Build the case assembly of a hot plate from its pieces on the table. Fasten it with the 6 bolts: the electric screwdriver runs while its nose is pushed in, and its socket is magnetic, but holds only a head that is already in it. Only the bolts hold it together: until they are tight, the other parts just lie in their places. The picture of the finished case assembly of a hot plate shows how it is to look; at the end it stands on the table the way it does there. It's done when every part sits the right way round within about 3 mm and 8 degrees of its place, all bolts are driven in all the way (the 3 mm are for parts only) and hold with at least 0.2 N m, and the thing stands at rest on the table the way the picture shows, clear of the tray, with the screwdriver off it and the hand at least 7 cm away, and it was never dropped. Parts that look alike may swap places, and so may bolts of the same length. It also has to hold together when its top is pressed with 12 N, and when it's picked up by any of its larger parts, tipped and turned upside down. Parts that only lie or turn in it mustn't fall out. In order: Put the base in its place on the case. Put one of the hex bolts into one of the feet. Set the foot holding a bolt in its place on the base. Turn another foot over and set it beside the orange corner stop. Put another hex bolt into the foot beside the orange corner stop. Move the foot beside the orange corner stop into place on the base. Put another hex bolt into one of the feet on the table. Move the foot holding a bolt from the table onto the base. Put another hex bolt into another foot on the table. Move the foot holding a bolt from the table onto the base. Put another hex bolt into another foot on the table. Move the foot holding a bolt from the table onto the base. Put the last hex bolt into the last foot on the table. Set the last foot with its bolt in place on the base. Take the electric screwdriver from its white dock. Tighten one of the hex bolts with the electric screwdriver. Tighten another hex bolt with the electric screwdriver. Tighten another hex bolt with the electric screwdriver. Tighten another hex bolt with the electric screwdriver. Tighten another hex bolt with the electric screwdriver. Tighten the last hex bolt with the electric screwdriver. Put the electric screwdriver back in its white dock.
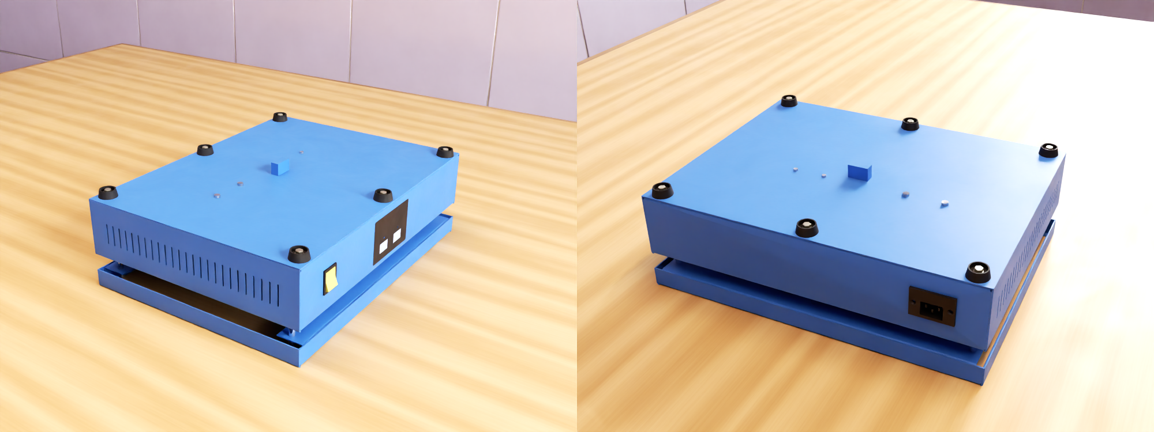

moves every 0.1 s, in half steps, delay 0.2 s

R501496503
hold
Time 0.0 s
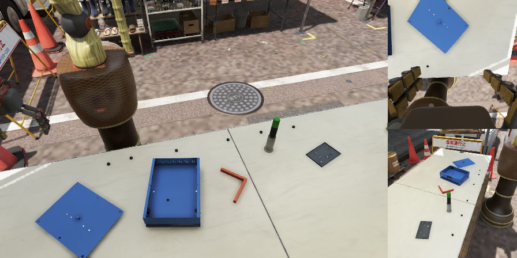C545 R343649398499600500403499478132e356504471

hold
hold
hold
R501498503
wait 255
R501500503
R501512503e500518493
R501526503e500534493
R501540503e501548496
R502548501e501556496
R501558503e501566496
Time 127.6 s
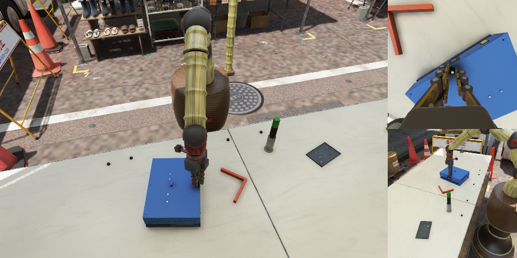C545 R494714386499600499449499414014e499584474

R502500504
hold
hold
hold
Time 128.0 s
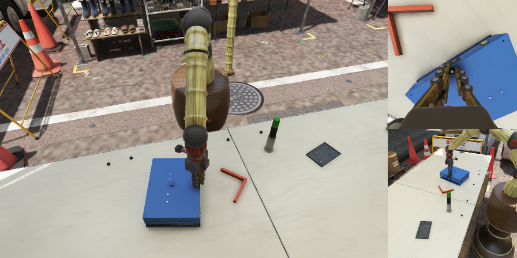C545 R495715386499600499449498414014e500584474

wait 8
R499500504500500500511
hold
hold
hold
hold
hold
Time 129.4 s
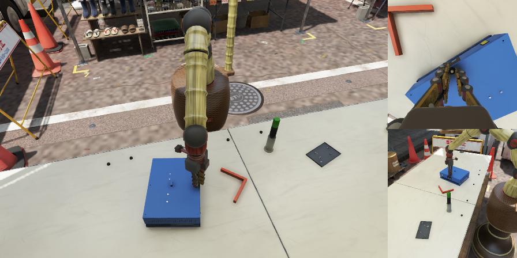C545 R495715386499600499449498414015e500584474

hold
hold
hold
hold
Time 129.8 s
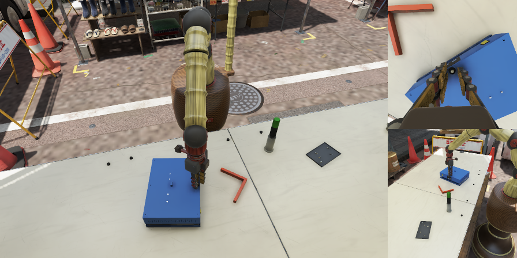C545 R495715386499600499449499414025e500585474

hold
hold
hold
hold
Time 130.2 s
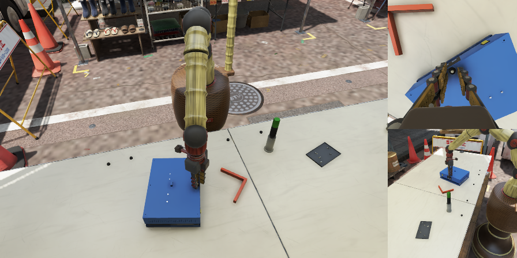C545 R495715386499600499449499414025e500584474

hold
hold
hold
hold
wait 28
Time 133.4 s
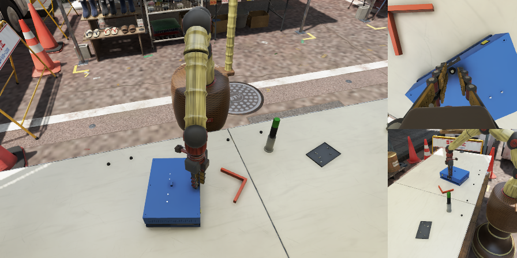C545 R495715386499600499449499414025e500584474

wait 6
R501494503
R501484503
R505474506500504500504
R518464520498510499500
R535468541500516500500
R554478562500526500500
